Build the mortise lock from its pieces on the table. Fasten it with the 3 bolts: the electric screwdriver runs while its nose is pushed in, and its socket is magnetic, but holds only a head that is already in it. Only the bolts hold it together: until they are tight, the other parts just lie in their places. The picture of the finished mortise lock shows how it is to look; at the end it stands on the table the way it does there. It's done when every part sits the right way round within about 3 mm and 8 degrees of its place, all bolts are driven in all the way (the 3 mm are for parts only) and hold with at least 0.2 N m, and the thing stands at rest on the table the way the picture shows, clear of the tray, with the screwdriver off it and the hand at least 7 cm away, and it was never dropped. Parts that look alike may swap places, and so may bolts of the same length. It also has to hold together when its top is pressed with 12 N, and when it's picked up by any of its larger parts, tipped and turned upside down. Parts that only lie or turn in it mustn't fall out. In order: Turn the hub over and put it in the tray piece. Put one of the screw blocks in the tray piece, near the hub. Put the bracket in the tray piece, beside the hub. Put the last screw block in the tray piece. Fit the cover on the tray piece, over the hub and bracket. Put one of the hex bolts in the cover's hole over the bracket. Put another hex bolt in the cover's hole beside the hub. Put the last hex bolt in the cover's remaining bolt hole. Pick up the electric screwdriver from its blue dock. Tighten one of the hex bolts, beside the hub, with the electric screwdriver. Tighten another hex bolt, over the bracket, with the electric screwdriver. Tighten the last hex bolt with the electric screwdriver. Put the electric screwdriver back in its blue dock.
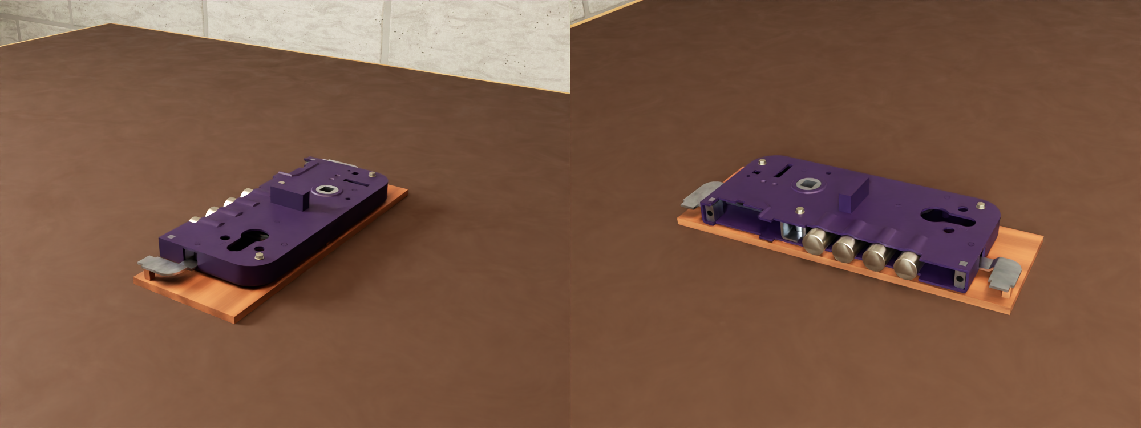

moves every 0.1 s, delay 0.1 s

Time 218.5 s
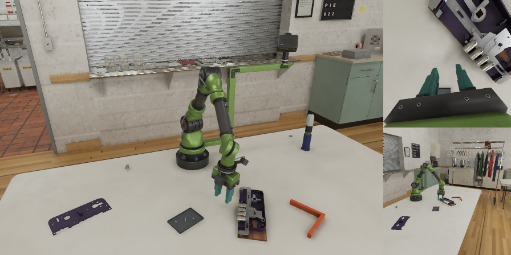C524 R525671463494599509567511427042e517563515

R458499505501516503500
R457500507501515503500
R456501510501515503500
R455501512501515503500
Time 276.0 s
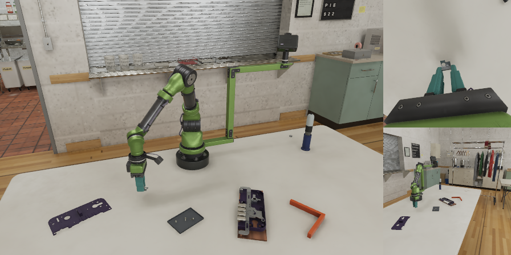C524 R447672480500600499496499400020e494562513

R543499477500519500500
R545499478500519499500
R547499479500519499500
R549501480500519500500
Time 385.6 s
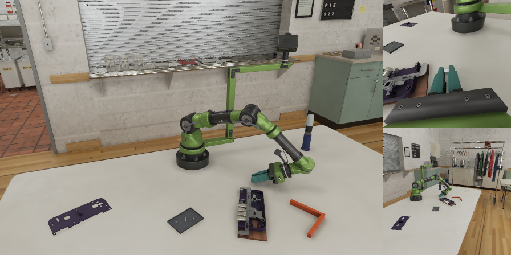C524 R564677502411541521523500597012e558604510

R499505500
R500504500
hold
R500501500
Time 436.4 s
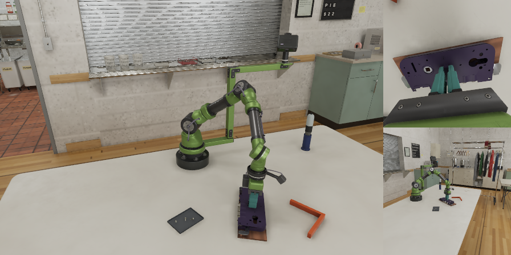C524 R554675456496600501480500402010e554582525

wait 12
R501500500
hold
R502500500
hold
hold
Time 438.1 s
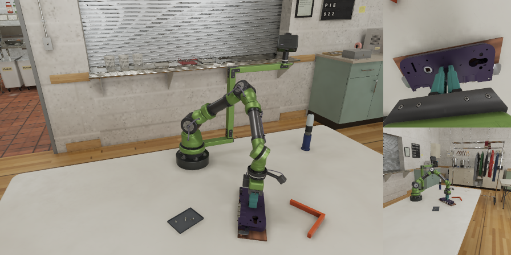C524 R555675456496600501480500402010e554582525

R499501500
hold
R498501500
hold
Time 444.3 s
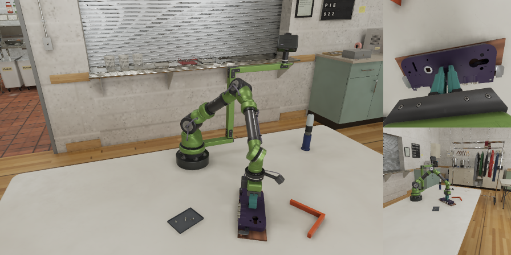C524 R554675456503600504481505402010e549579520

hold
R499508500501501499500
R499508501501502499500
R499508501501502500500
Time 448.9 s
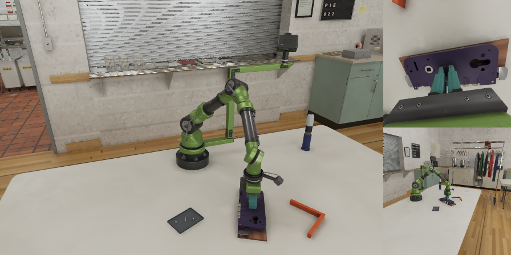C524 R554675456507599509481510402011e543576516

hold
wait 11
R500508500
R500504500501501500500
R500501500500500501500
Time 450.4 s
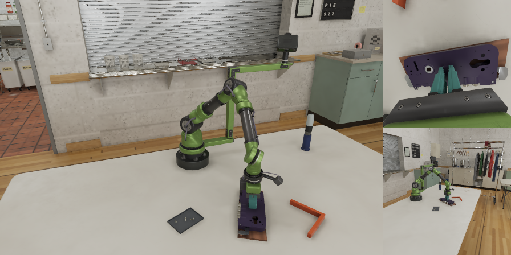C524 R554675456507599509481510402011e543576516

R500499500501500503500
R499499501502500503500
R499500500502501501500
R498501500502501499500
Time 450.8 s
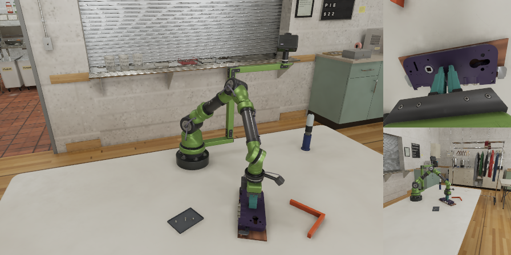C524 R554675456504600509480509402010e544577516

R498501501501501498500
R498502501501501498500
R498503500502501498500
R498504501503501497500
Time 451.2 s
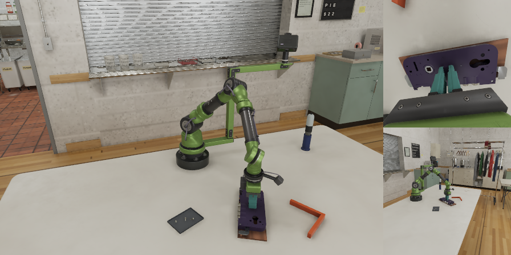C524 R554675456506599508481509402011e543576516

R498506501504501497500
R498507501504501498500
R499508501504499498500
R500509500503498498500
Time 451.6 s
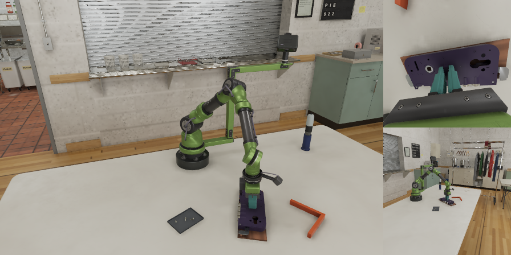C524 R554675456509599511481512403011e542576515

hold
R500509500502499499500
R500509500502501499500
R500509500502502499500
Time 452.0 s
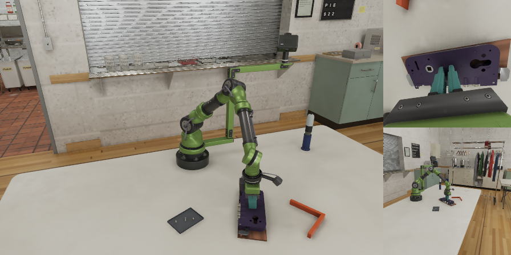C524 R554675456510599512481514403011e541576514

hold
hold
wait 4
Re492500491
hold
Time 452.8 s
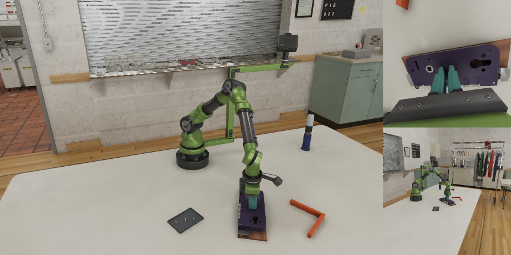C524 R554675456510599512481514403011e540576513

R500509500501502498500
hold
hold
hold
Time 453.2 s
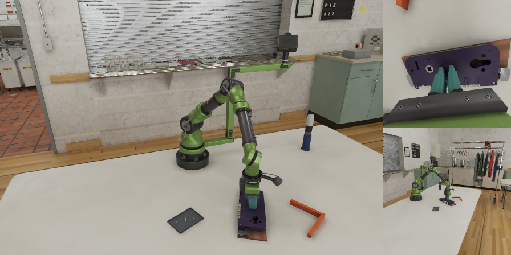C524 R554675456510599512481514403011e539575513

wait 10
R499507500502502499500
R498502500502502500500
R498500500501502502500
R498499500501502503500
R498499500502501503500
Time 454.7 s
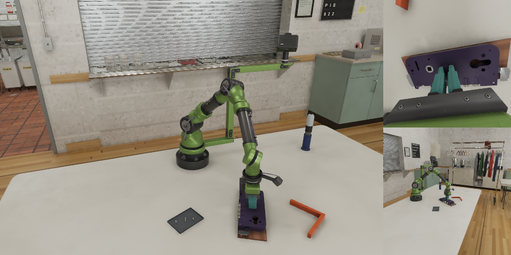C524 R554675456508599512480513403011e540576513

R498500499
R498501498501501500500
R498501498501501498500
R498502498501501497500
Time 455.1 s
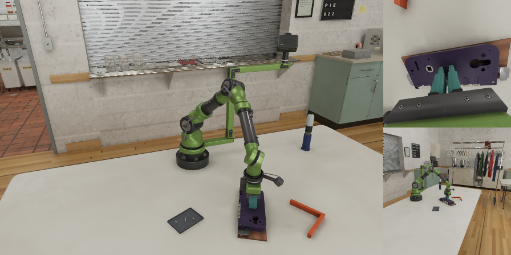C524 R554675456507599513480514403011e540576513

R498503498501501497500
R498505498502501497500
R498506498502501497500
R498508499502500497500
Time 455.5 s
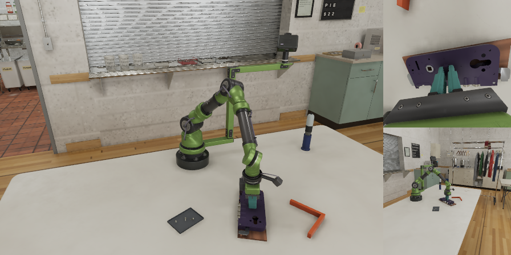C524 R554675456511598514481516403011e538576512

R499510500502499497500
R500510500502499498500
hold
hold
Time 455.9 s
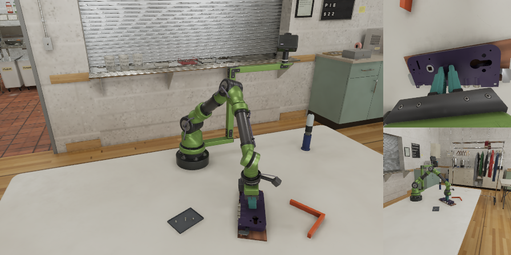C524 R554675456513598516481518404012e538576511

R500510500501501499500
R500510500501502499500
R500510500501502499500
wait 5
Re495502492
hold
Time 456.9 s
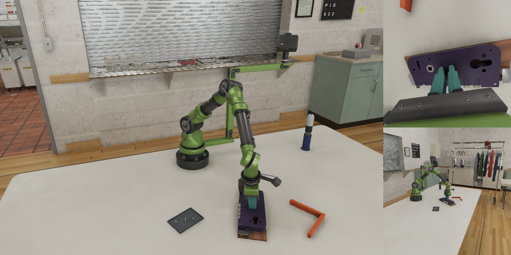C524 R554675456514598516481518404012e538576511

hold
hold
hold
hold
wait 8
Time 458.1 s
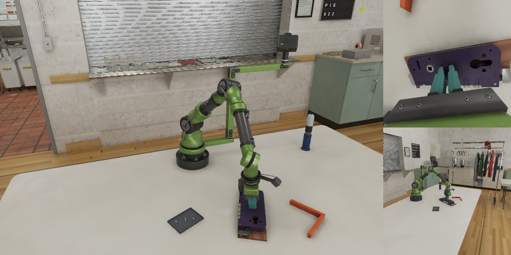C524 R554675456514598516481519404012e536575510

R500510500503501498500
R500509500505499496500
R500509500506498496500
hold
R500510500502499498500
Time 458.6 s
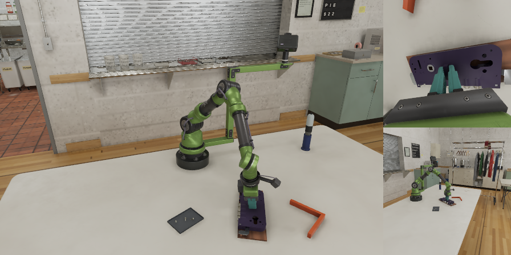C524 R554675456517596521482524405012e535576508

R500510500501502499500
hold
hold
hold
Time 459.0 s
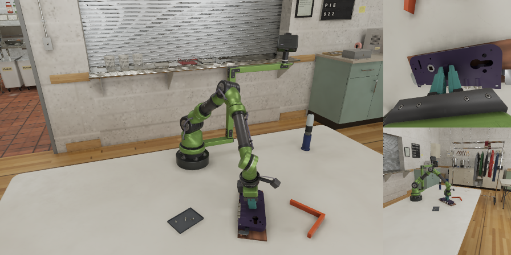C524 R554675456517596521481524405012e535576508

R500510500501498499500
hold
R500510500501499499500
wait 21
R499507499501500500500
R499503498
R499501498501501502500
R499500498501500503500
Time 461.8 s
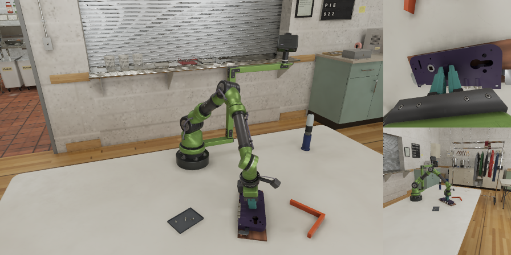C524 R554675456517596521481524405012e535576508

R498499499501501502500
R499500501501502501500
R499500501501503499500
R499502501501503497500
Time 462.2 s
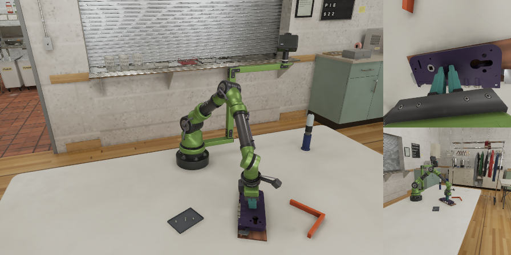C524 R554675456515597521480523405012e535576508

R499503501502503497500
R499504501502502498500
R499505501503502497500
R499507501504502497500
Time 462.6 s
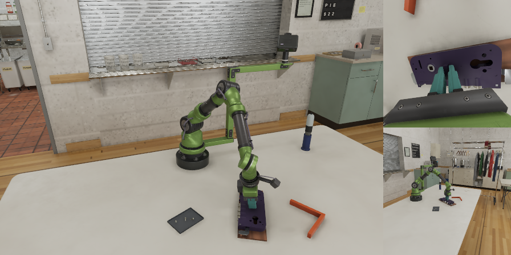C524 R554675456518596521481524405012e535576508

R499509501504500497500
R499510500504498497500
hold
hold
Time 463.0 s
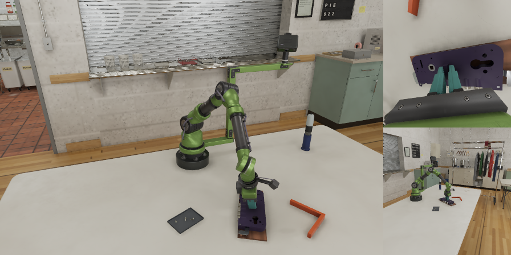C524 R554674456522594525482529406013e533577505

R500510500501499500500
R500510500501501500500
R500510500501502500500
hold
hold
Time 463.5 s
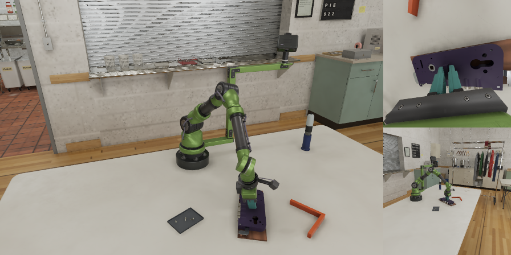C524 R554674456522594526481530406013e533577505

hold
hold
hold
Re495503494
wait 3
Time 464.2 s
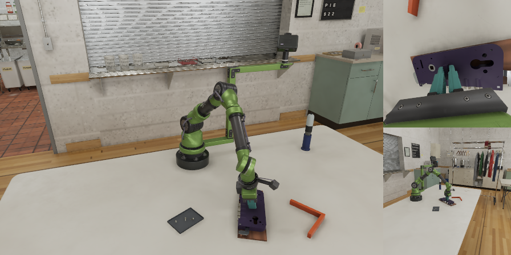C524 R554674456522594526481530406013e531577505

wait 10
R499508501
R499504501500502500500
R499501501501502501500
R499500501502502503500
R499499501502501503500
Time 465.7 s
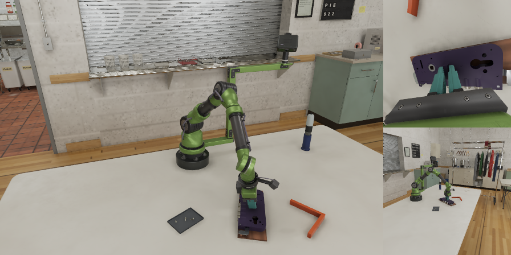C524 R554674456520595525481529406012e532577505

R501499500502500501500
R501500499502500499500
R501501499501500498500
R501503499500500497500
